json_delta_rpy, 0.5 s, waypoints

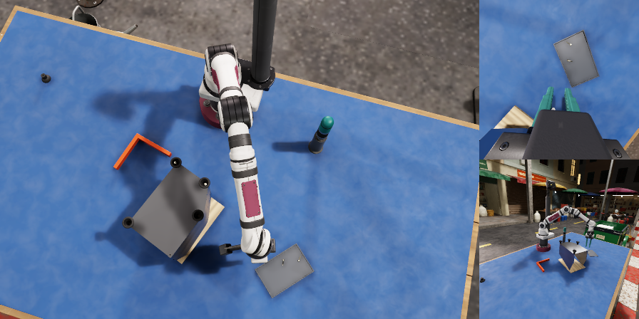R 436 241 112, -4 9 -100, 95 32 -1, 22. Camera 560 228 1307, -29 -10 -95, -29 96 -1

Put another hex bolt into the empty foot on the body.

{"arm": {"position": {"x": -6.0, "y": 62.4, "z": -39.3}, "rotation": {"roll": -2.8, "pitch": -1.1, "yaw": 33.5}}}
